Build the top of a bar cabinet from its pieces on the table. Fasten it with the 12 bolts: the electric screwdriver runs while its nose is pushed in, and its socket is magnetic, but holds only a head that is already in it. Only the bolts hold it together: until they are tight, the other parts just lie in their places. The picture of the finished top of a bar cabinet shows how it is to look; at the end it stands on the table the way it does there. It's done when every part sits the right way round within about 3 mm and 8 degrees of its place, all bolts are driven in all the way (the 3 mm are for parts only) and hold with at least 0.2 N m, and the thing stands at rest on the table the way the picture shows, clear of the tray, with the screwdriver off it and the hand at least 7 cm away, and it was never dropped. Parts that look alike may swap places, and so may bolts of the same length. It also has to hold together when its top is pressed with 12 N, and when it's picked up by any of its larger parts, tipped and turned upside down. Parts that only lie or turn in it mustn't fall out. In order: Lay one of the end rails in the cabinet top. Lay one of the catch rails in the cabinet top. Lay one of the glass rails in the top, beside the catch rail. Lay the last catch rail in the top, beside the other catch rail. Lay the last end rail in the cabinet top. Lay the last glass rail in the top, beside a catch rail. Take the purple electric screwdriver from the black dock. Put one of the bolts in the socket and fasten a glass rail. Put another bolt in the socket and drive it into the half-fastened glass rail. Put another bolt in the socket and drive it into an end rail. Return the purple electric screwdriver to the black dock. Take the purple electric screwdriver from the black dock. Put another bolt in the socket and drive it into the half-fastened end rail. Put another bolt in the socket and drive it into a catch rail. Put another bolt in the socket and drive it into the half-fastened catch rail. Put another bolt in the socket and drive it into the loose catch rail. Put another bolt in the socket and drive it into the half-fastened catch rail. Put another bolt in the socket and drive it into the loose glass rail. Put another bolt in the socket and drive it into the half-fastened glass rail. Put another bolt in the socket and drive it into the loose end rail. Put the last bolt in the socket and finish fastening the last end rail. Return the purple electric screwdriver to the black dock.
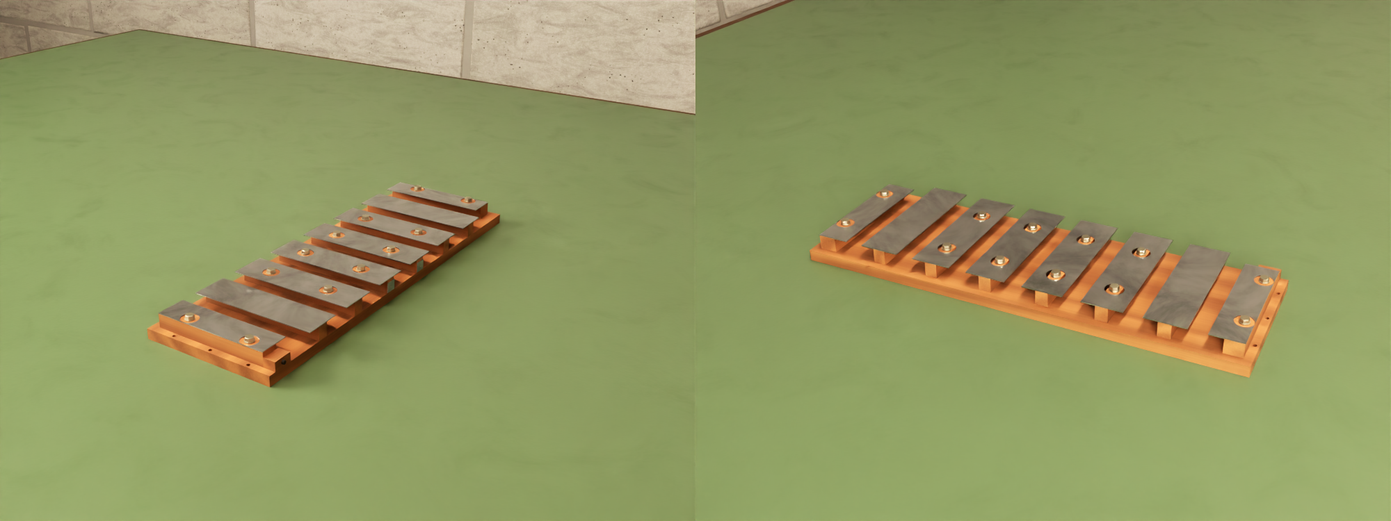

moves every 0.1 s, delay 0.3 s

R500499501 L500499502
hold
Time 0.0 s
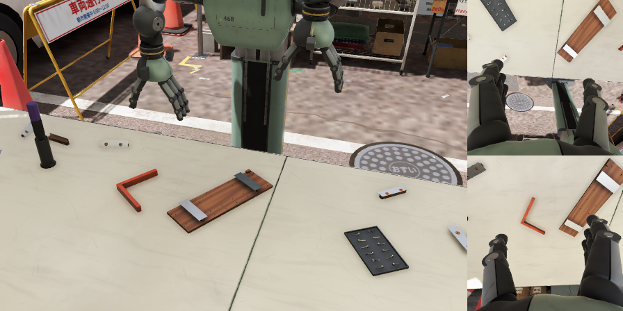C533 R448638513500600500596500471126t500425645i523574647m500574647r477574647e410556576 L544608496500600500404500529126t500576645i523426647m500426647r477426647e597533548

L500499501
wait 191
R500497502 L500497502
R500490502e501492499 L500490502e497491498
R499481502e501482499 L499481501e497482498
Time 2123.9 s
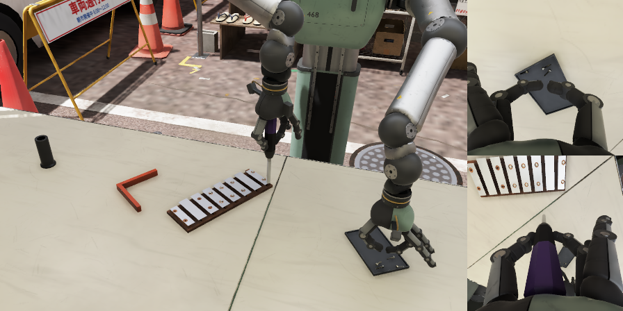C533 R523648485500600505576497565022t500478644i523587642m500518645r477578645e483556540 L589690434501600493404503529005t500512629i523398629m500489631r477398629e621584499

R500499502e507504506 Le505512498
Re507503506 Le505512498
Re508503506 Le505512498
Re508503506 Le505512498
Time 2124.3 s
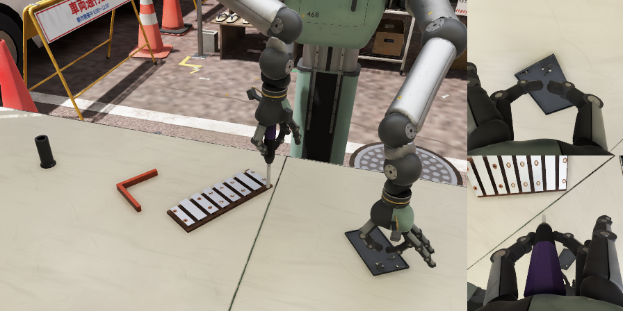C533 R523650485500600505576497565022t500478644i523587642m500518645r477578645e483558540 L588690434501600493404503529005t500512629i523398629m500489631r477398629e621584499

Re508503506 Le505512498
Re508503506 Le506512498
Re508503506 Le506512498
Re508503506 Le506512498
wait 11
Rt500523491
hold
hold
Rt500523490
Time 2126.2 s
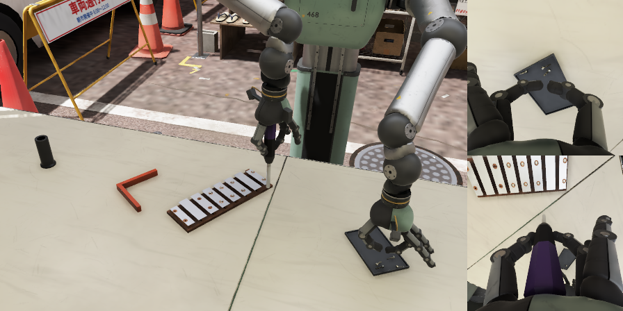C533 R523650485500600505576497565022t500478644i523587642m500518645r477578645e482558540 L588690434501600494404503529005t500512629i523398629m500489631r477398629e620584499

Rm500466480
hold
hold
hold
hold
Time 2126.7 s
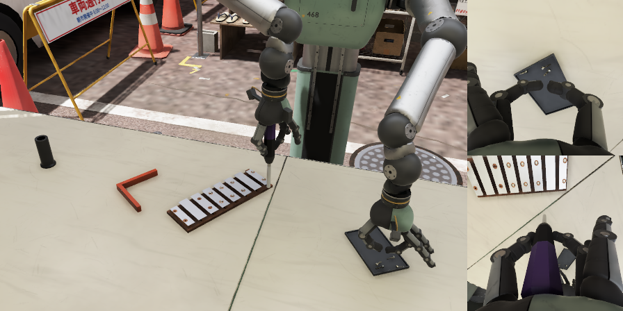C533 R523650485500600505576497565022t500478644i523587642m500517645r477578645e482558540 L588690434501600494404503529005t500512629i523398629m500489631r477398629e620584499

hold
hold
hold
hold
hold
hold
Rt500524490
hold
hold
hold
Rm500466481
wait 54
Rt500524489
hold
hold
hold
hold
hold
hold
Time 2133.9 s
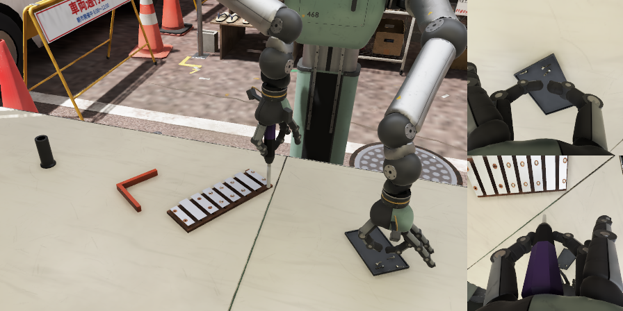C533 R523650485500600505576497565022t500478644i523587642m500517645r477578645e482558540 L588691434501600494404503529005t500512629i523398629m500489631r477398629e620584499

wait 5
Rm500467482
hold
L500500502500503500500t500499500m500501500
L499502501500508500500
L498506501500514500500
L498510501500519501500
L498513501500520501500
L498513501500517501500
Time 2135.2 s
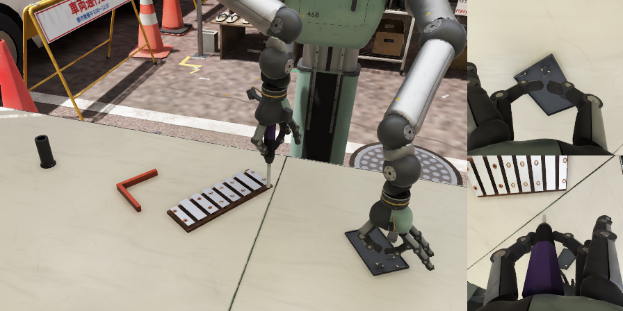C533 R523650485500600505576497565022t500478644i523587642m500517645r477578645e482558540 L588692434501600494407503537004t500512629i523398629m500490631r477398629e620584499

L498511502500512500500
L499507502
L499504502
hold
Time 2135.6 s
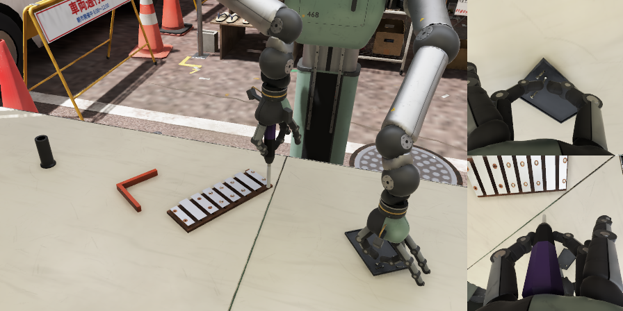C533 R523650485500600505576497565022t500478644i523587642m500517645r477578645e482558540 L587698434498600495422502562004t500511629i523398629m500490631r477398629e616589500

hold
hold
hold
hold
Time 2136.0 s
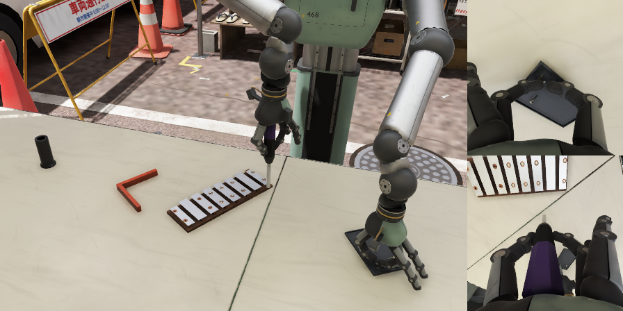C533 R523650485500600505576497565022t500478644i523587642m500517645r477578645e482558540 L586700433498600494422502563004t500511629i523398629m500490631r477398629e615590501

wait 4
L501499502
L501500502
L501501502
L502501502
L502501503
L502501503
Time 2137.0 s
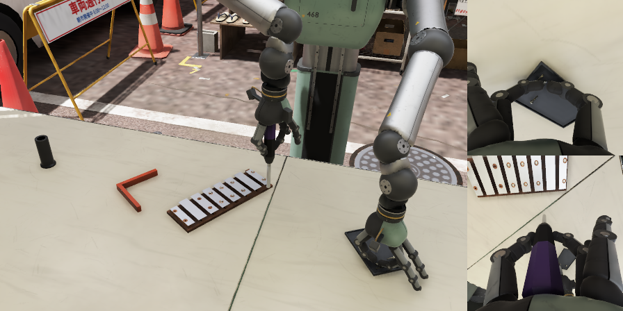C533 R523650485500600505576497565022t500478644i523587642m500517645r477578645e482558540 L586700433498600495422502562004t500511629i523398629m500490631r477398629e615591501

L501501503
L501501502
L501502502
L500498502
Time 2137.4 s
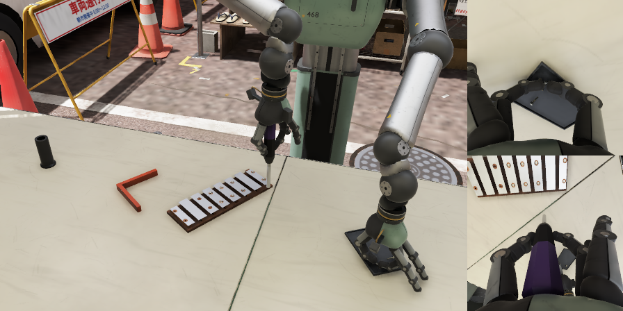C533 R523650485500600505576497565022t500478644i523587642m500517645r477578645e482558540 L586701433498600494422502562003t500511629i523398629m500491631r477398629e615591501

hold
hold
L502499503
hold
